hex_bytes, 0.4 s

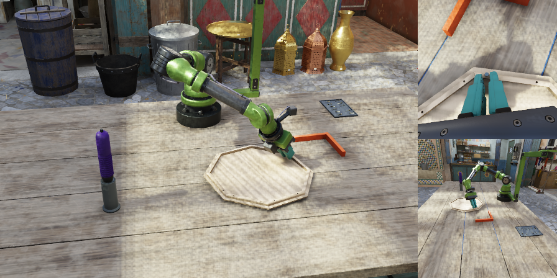R 254 736 1196, 48 79 38, 68 -6 -73, 11. Camera 1527, 0 50 87, 100 -1 0

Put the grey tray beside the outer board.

99B7EF75081F7B9796E1C
